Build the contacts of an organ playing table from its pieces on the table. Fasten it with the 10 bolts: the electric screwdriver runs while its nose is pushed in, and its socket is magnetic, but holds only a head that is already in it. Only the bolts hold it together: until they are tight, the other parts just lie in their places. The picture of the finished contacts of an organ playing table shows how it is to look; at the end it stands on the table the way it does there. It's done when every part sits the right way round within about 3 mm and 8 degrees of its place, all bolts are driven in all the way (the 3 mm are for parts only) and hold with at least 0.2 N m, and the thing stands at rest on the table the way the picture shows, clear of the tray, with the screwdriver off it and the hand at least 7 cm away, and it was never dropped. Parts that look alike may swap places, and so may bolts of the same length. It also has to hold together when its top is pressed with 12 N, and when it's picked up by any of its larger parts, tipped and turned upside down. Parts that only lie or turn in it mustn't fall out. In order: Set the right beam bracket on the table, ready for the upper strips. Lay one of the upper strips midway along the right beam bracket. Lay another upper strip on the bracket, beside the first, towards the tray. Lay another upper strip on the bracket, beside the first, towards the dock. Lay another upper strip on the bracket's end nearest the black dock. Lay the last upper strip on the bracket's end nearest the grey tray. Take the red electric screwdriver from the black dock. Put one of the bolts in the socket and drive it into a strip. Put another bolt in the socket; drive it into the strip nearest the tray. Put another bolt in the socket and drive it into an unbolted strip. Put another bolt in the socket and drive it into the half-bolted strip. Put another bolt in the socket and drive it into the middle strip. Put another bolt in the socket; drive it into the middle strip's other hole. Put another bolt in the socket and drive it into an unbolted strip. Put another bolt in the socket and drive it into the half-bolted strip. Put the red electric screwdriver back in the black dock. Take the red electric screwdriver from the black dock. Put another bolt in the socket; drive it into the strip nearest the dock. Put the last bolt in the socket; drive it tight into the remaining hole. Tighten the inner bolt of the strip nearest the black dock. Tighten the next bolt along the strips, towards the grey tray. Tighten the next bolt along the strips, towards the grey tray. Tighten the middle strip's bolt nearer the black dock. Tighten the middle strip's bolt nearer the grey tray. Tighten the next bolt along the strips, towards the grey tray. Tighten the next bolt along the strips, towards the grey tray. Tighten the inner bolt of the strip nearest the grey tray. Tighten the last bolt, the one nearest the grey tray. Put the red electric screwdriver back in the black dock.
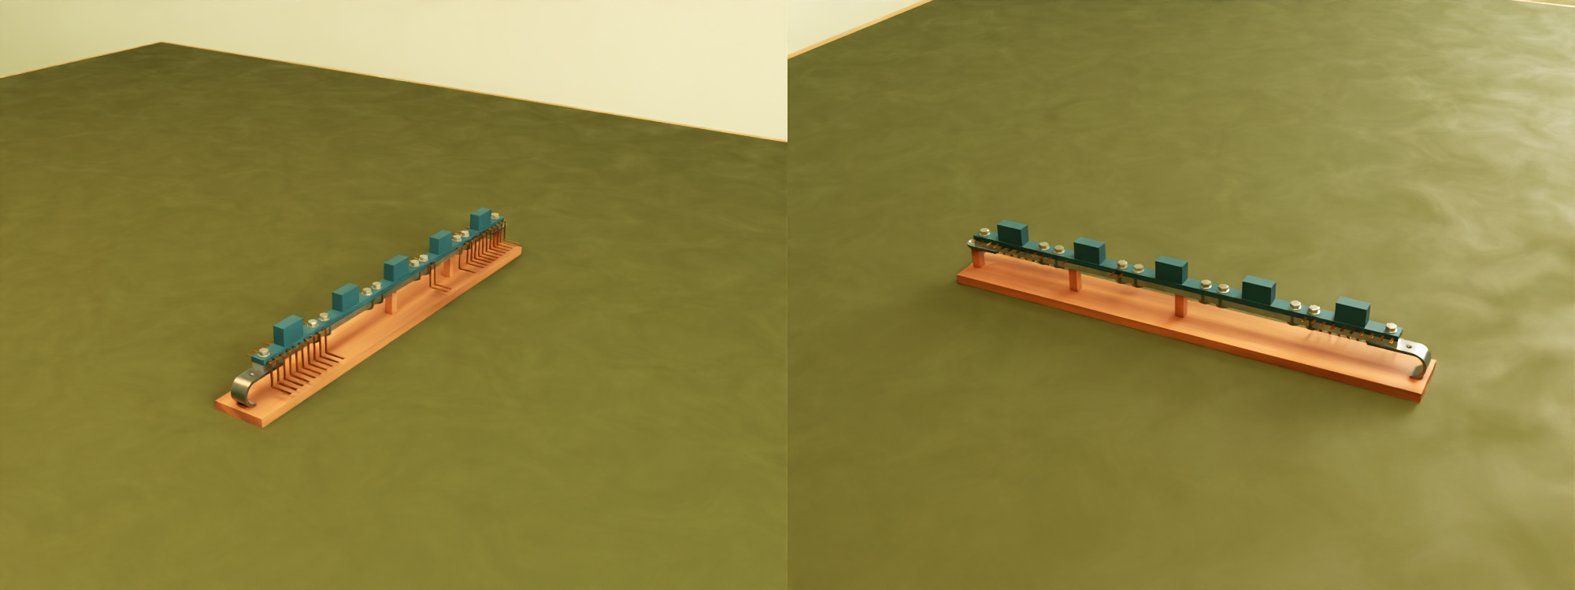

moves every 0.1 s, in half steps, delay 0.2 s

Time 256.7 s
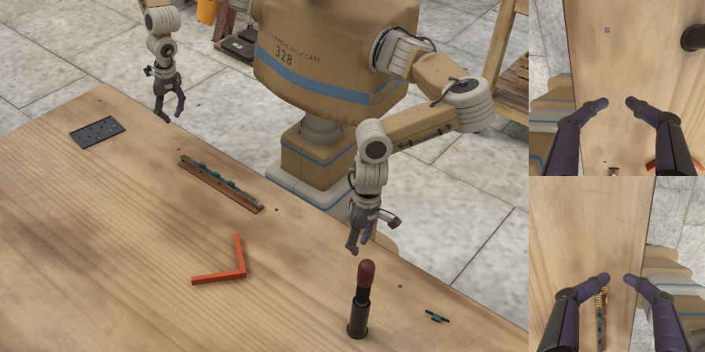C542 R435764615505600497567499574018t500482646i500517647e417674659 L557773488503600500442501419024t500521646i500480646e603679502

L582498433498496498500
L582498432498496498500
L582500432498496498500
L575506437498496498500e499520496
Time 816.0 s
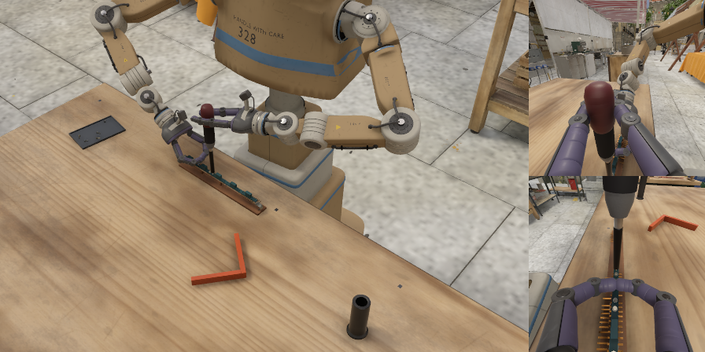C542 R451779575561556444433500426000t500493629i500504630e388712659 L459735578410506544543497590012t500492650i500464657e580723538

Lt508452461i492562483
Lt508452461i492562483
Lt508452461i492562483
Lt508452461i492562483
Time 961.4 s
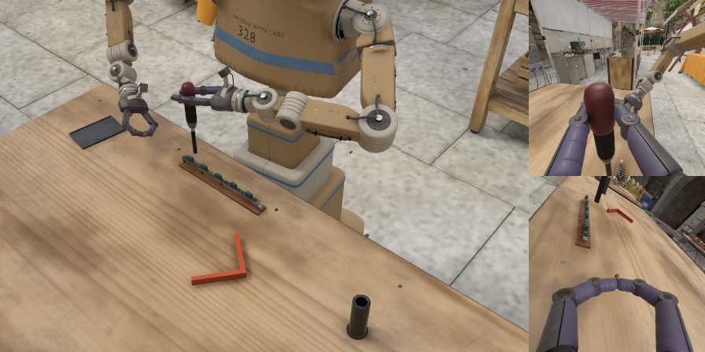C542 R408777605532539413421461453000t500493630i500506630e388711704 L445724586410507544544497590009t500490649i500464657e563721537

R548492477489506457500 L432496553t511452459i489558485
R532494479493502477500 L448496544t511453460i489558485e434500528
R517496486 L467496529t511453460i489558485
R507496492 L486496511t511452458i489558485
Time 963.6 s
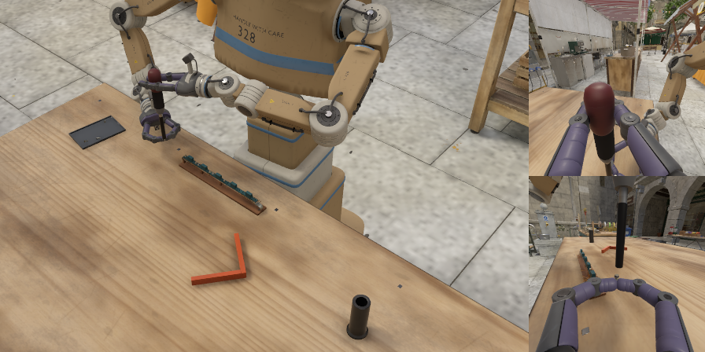C542 R422777598536510407407500464000t500493630i500506630e393728698 L424724602410507543543497590011t500490649i500462657e538723545

Lt511454462i489559485
Lt511454461i489560485
Lt511454462i489558485
Lt511452459i489558485
Lt511453460i489558485
Lt511454462i489558485
Lt511452458i489558485
Lt511454461i489558485
Lt511452458i489558485
Lt511453460i489558485
Lt511452459i489558485
Lt511453460i489558485
Lt511452458i489558485
Lt511454461i489558485
Lt511453460i489558485
Lt511452459i489558485
Lt511453460i489558485
Lt511452458i489558485
Lt511454461i489558485
Lt511453460i489558485
Lt511452459i489558485
Lt511453460i489558485
Lt511452458i489558485
Lt511454461i489558485
Lt511453460i489558485
Lt511452459i489558485
Lt511453460i489557485
Lt511452458i489557485
Lt511454461i489557485
Lt511453460i489557486
Lt511453459i489557486
Lt511453460i489557486
Lt511453459i489558486
Lt511453460i489558486
Lt511453460i489559485
Lt511452457i489559485
Lt511453460i489559485
Lt511454462i489558485
Lt511455462i489558485
Lt511452458i489558485
Lt511453460i489558485
Lt511455462i489558485
Lt511453459i489557485
Ri500495497 Lt511452459i489557486
Lt511455462i489557486
Lt511454461i489557486
Lt511455462i489558486
Lt511453460i489558486
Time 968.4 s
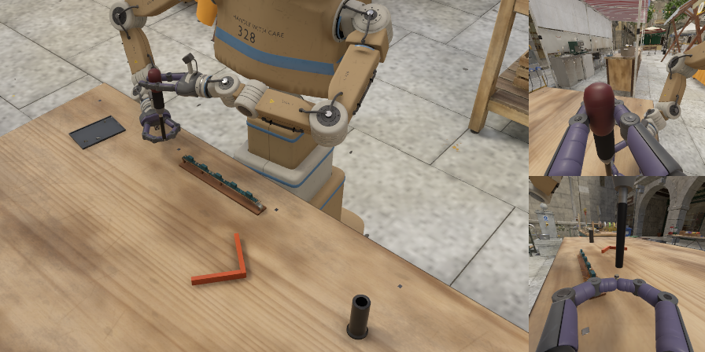C542 R422777598536510407407500464000t500493630i500506630e393728698 L424724602410507543543497590010t500490649i500463657e538723545

Lt511452459i489558486
Lt511455462i489559485
Lt511453459i489559485
Lt511452458i489559485
Lt511455462i489558485
Lt511455462i489558485
Lt511455462i489558485
Lt511455462i489558485
Lt511455462i489558485
Lt511455462i489558485
Lt511455462i489558485
Lt511455462i489558485
Lt511455462i489558485
Lt511455462i489557486
Lt511455462i489557486
Lt511455462i489557486
Lt511455462i489558486
Lt511455462i489558486
Lt511455462i489558486
Lt511455462i489559485
R503496497500502500500 Lt511455463i489559485
R503494495500506500500 Lt511455462i489559485
R504494491500510502500 Lt511455462i489558485
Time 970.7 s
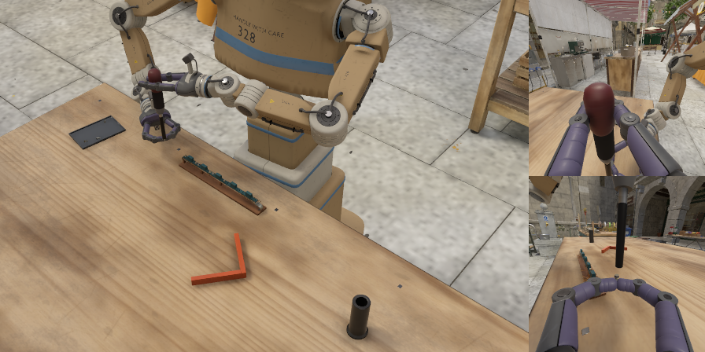C542 R422777598536510407407500464000t500493630i500506630e393728698 L424724602410507543543497590010t500489649i500463657e538723545

R506496489500514502500 Lt511452458i489558485
R506496489500514500500 Lt511453460i489558485
R506494489500514500500 Lt511453459i489558485
R505494493 Lt511453460i489558485
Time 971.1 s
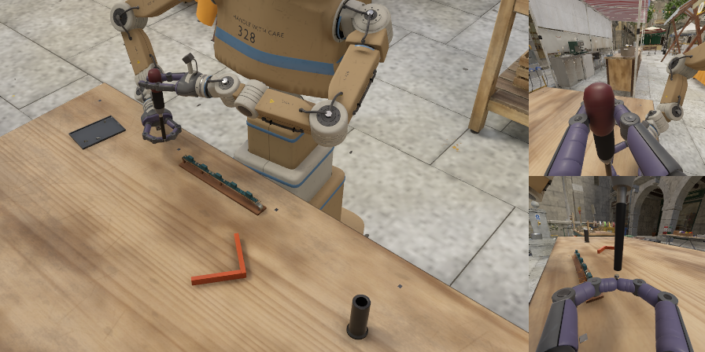C542 R422777597530510405405500470000t500493630i500506630e394730697 L424724602410507543543497590009t500489649i500464657e538723545

R503494497500504500500 Lt511454460i489558485
R502494500 Lt511452459i489558485
Lt511455462i489558485
R502496500 Lt511453459i489557486
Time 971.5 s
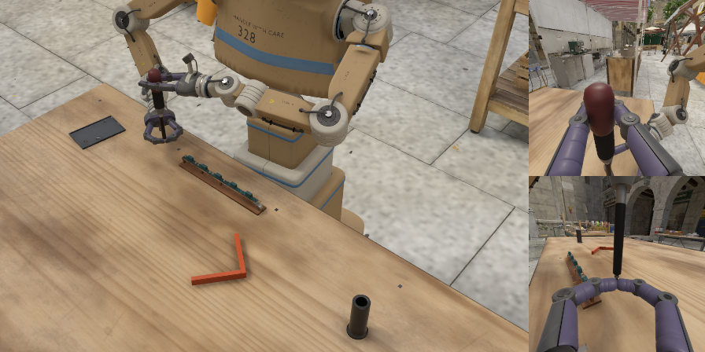C542 R423776595524510404403500476000t500493630i500506630e395731697 L424724602410507543543497590009t500490649i500464657e538723545

Re496498491 Lt511454462i489557486
Lt511455462i489557486
Lt511455462i489558486
Lt511452457i489558486
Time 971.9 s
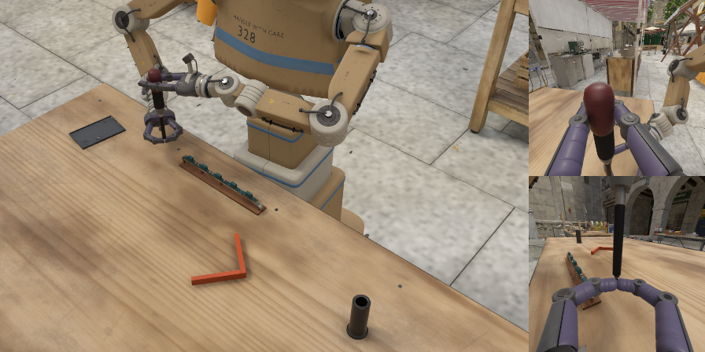C542 R423776595524510403403500476000t500493630i500506630e395731697 L424724602410507543543497590009t500490649i500464657e538723545

Lt511454461i489558486
Lt511454460i489559485
Lt511452457i489559485
Lt511455462i489559485
Lt511455463i489558485
Lt511455463i489558485
Lt511455462i489558485
Lt511451457i489558485
R502494502 Lt511452458i489558485
R503492503 Lt511452457i489558485
R502492502 Lt511454461i489557485
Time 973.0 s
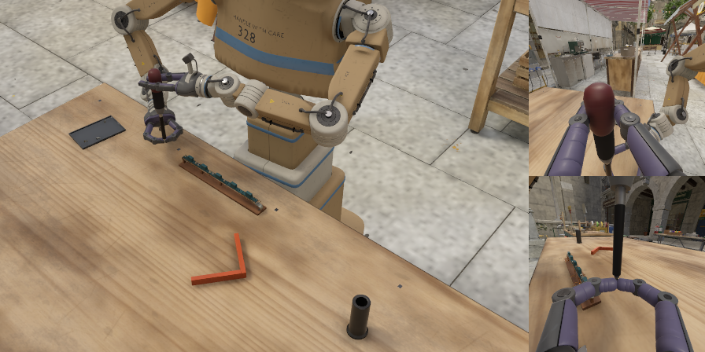C542 R423776595524510403403500476000t500493630i500506630e395731696 L424724602410507543543497590009t500490649i500464657e538723545

Lt511453459i489557486
Lt511455462i489557486
Lt511453460i489557486
L502492502t511452457i489557486
L502488502t511454462i489558486
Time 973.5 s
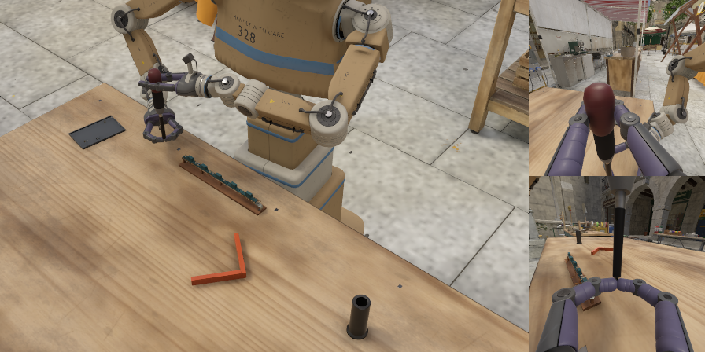C542 R423775595524511403403500476000t500493630i500506630e394730697 L424724602410507543543497590009t500489649i500464657e538723545

L502484502t511453460i489558486
L504482501t511453459i489558486
Rt500502499 L504486501t511454461i489559485
R504498499 Lt511452457i489559485
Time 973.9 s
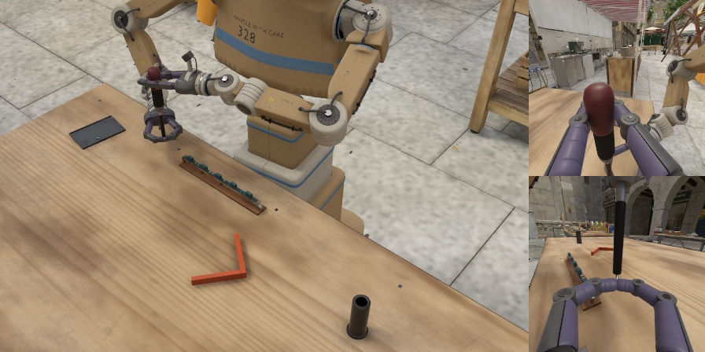C542 R423775595524510403403500476000t500494629i500504630e394730697 L423722602410507543543497590010t500490649i500463657e538722545

Lt511455462i489559485
Lt511454460i489559485
Lt511453459i489558485
Lt511454460i489558485
Lt511454461i489558485
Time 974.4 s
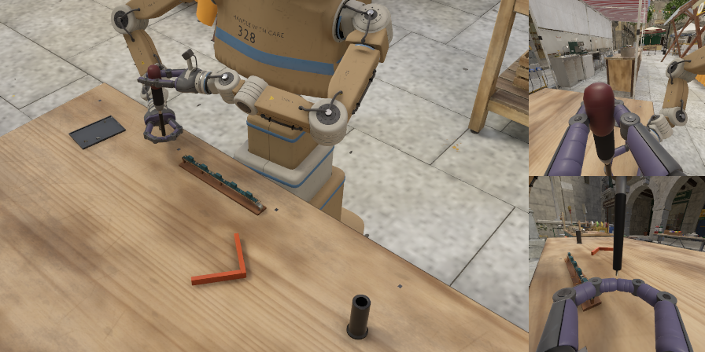C542 R423775595524510403403500476000t500494629i500504630e394731697 L424721602410507543543497590009t500489649i500464657e538721545

Lt511452458i489558485
Lt511453459i489558485
Lt511454460i489557485
Lt511452457i489557485
Lt511455462i489557486
Lt511453459i489557486
Lt511452458i489557486
Lt511455462i489558486
Lt511453459i489558486
Lt511455462i489558486
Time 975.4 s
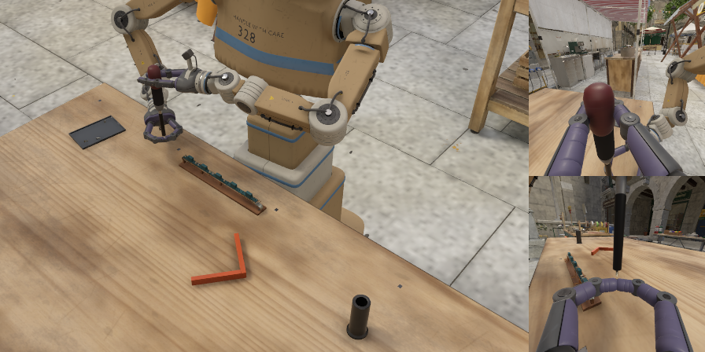C542 R423775595524510403403500476000t500494629i500504630e394730697 L424721602410507543543497590010t500489649i500463657e538721545

Lt511455462i489558486
Lt511455463i489558486
L506496499t511455462i489559486
R506496499502500502500 L515494493t511455462i489559485
R515496493505496503500 L527494482t511453460i489559485
R532496477514490509500 L546496468t511454460i489559485e546494476
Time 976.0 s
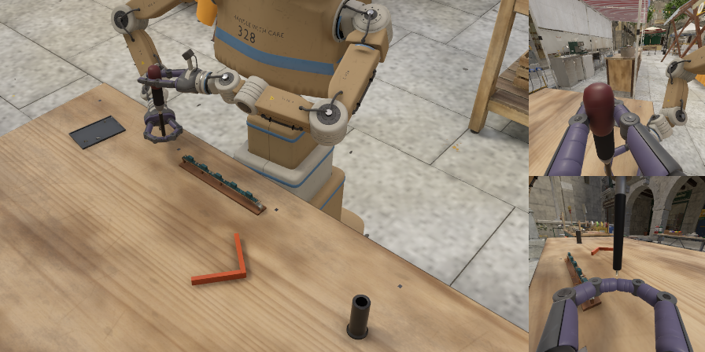C542 R423775595524511404403500476000t500494629i500504630e394730697 L424721602410507543543497590011t500490649i500463657e538721544

R553498462523482513500 L565500458t511453458i489558485
R571496450530472518500 L577504449t511455462i489558485
R582496444533466520500 L580508444t511453459i489558486e588494473
R586496441533460520500 L580510442t511453458i489557486
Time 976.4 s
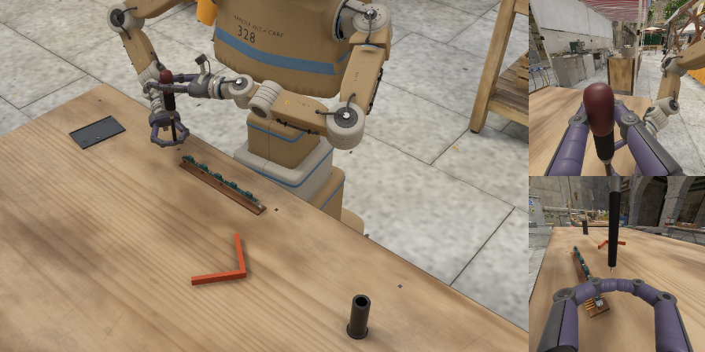C542 R431775589531523408406497467000t500494629i500504630e392728693 L434721595410507543543497590008t500489649i500464657e548721540

R583496439530458516500e488466384 L580510444t511455462i489557486
R577496441528458515500t500502499 L580510444t511454461i489559486
R574500445525460511500 L578512445t511453458i489559486
R564508456518468506500 L575514447t511455462i489559485
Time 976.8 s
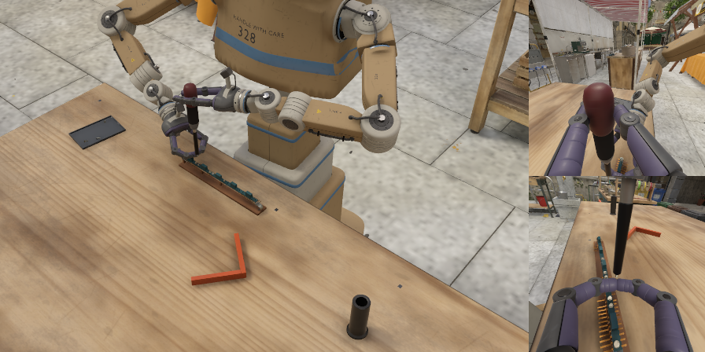C542 R448775576550546427419495442000t500494629i500504630e389723675 L450724583410507543543497590010t500489649i500463657e567720536

R546514468511478504500 L568516453t511454460i489559485
R525512484506490501500 L550518467t511453459i489560485e552486505
R511508496 L532518479t511455462i489558485
R502504502 L516514490t511453459i489558485
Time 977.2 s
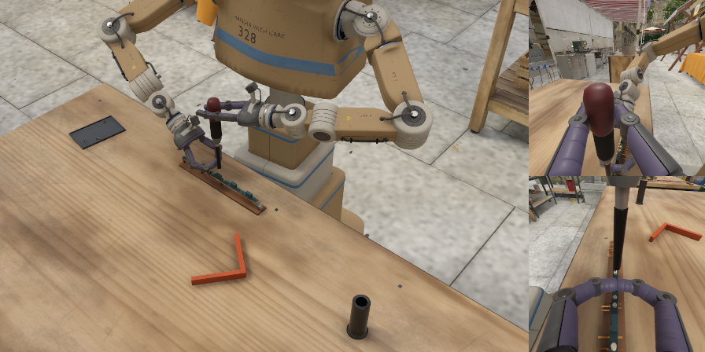C542 R461778566561555444433499426000t500494629i500504630e393720655 L465728572410507543543497590009t500489649i500464657e585718537

L507508494t511454461i489558485
L504502499t511454460i489558485
Lt511453459i489558486
Lt511454460i489557486
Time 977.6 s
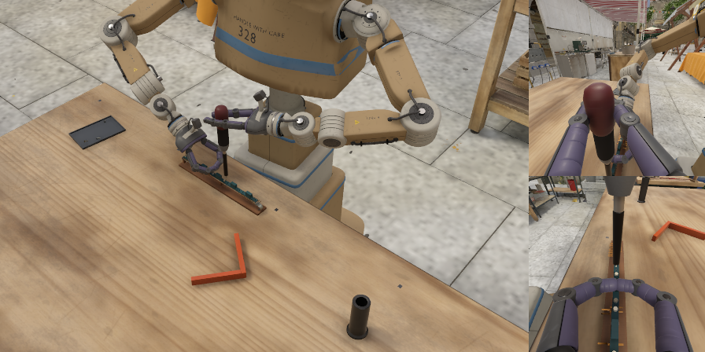C542 R461779566562556444433500426000t500494629i500504630e394721653 L468731569410507543543497590009t500489649i500464657e590717537

Lt511453459i489558486
Lt511454460i489559485
Lt511453459i489559485
Lt511454460i489559485
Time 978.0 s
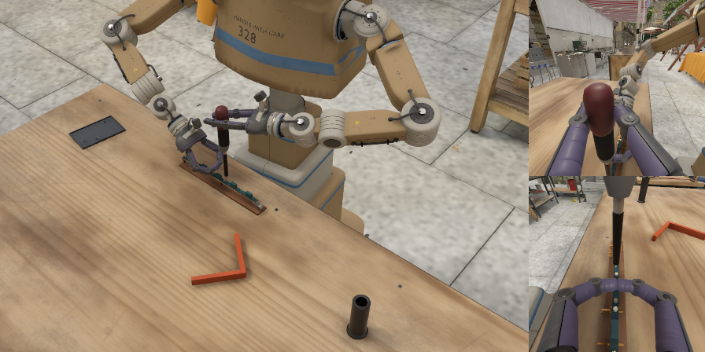C542 R461779566561556444433500426000t500494629i500504630e394721653 L469731569410507543543497590009t500489649i500463657e590717538

Lt511453459i489558485
Lt511454460i489558485
Lt511453459i489558485
Lt511454460i489557486
Lt511453459i489557486
Lt511454460i489557486
Lt511453459i489557486
Lt511454460i489558486
Lt511453459i489557486
Lt511454460i489558486
Lt511453459i489558486
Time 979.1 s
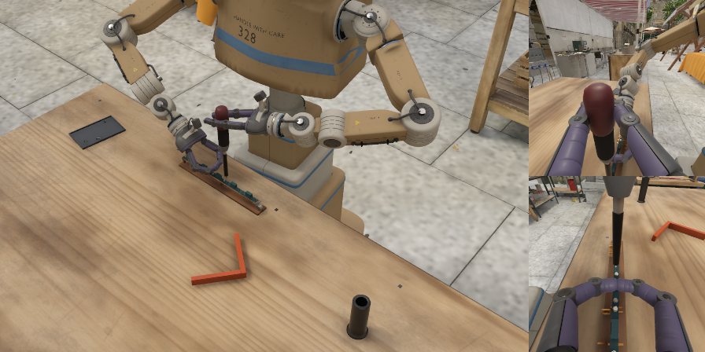C542 R461779566561556444433500426000t500494629i500504630e394721653 L469731569410507543543497590009t500489649i500463657e590717538

Lt511454460i489558486
Lt511453459i489558486
Lt511454460i489558486
Lt511453459i489558486
Lt511454460i489558485
Lt511453459i489559485
Lt511454460i489558485
Lt511453459i489557486
Lt511454460i489557486
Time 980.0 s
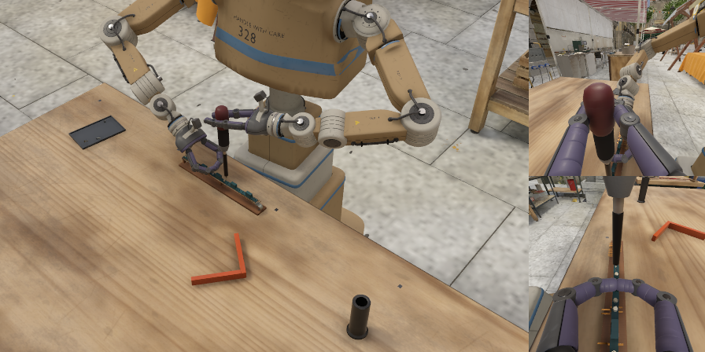C542 R461779566561556444433500426000t500494629i500504630e394721653 L469731569410507543543497590009t500489649i500464657e590717538

Lt511453459i489557486
Lt511454460i488557486
Lt511453459i488558486
Lt511454460i488558486
Lt511453459i488558486
Lt511454460i488558486
Lt511453459i489558486
Lt511454460i489559486
Lt511453459i489559485
Lt511454460i489559485
Lt511453459i489559485
Lt511454460i489558485
Lt511453459i489558485
Lt511454460i489558485
Lt511453459i489557486
Lt511454460i488557486
Lt511453459i488557486
Lt511454460i488558486
Lt511453459i488558486
L500498502t511454460i488558486
L502502500t511453459i488559486
L502506500t511454460i488559486
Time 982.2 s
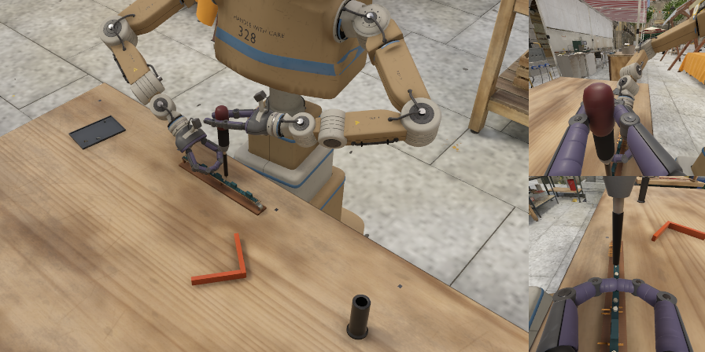C542 R461779566561556444433500426000t500494629i500504630e394721653 L469731569410507543543497590010t500489649i500463657e590717537

L503510497t511453459i489559485
L504510499t511454460i489560485
L504508499t511453459i489560485
Lt511454460i489559485
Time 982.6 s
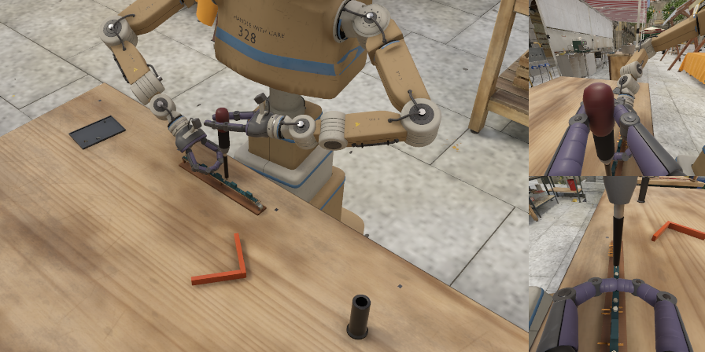C542 R461779566561556444433500426000t500494629i500504630e394721653 L469733569410507543543497590010t500489649i500462657e590717538

Lt511453459i489559485
Lt511454460i489559485
Lt511453459i489559485
Lt511454460i489559485
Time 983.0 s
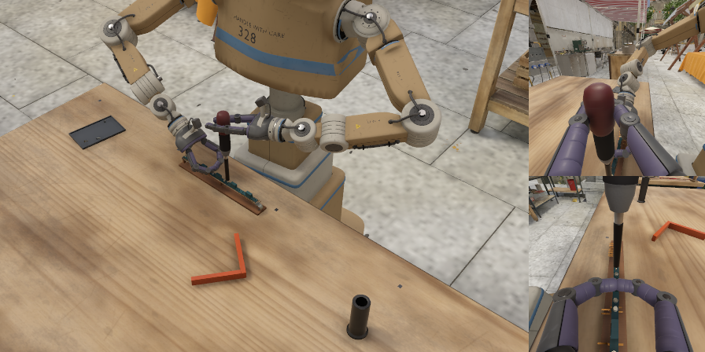C542 R461779566561556444433500426000t500494629i500504630e394721653 L469734568410507543543497590009t500489649i500463657e590718538

Lt511453459i489559485
Lt511454460i489559485
Lt511453459i489559485
Lt511454460i489559485
Lt511453459i489559485
Lt511454460i489559485
Lt511453459i489559485
Lt511454460i489559485
Lt511453459i489559485
Lt511454460i489559485
Lt511453459i489559485
Lt511454460i489559485
Lt511453459i489559484
Lt511454460i489559484
L500498502t511453459i489559484
L499504504t511454460i489558485
L499506504t511453459i489557485
Lt511454460i489557485
Lt511453459i488558485
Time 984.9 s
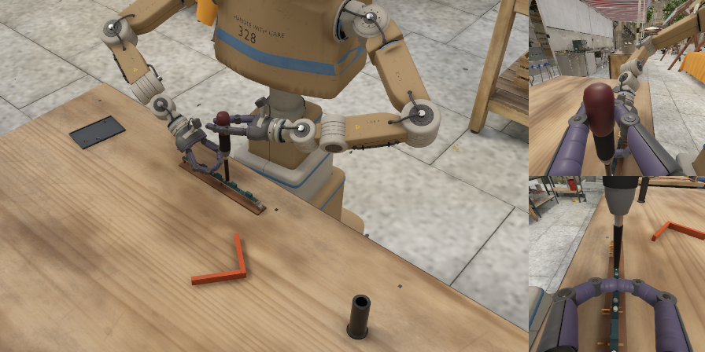C542 R461779566561556444433500426000t500494629i500504630e394721653 L469735568410507543543497590008t500489649i500464657e590718538

Lt511454460i488557486
Lt511453459i488557486
Lt511454460i488557486
Lt511453459i488558486
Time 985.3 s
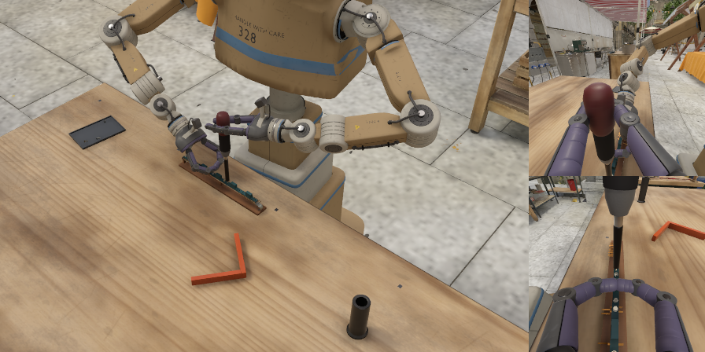C542 R461779566561556444433500426000t500494629i500504630e394721653 L469735568410507543543497590009t500489649i500464657e590718538

Lt511454460i488558486
Lt511453459i488558486
Lt511454460i488558486
Lt511453459i488558486
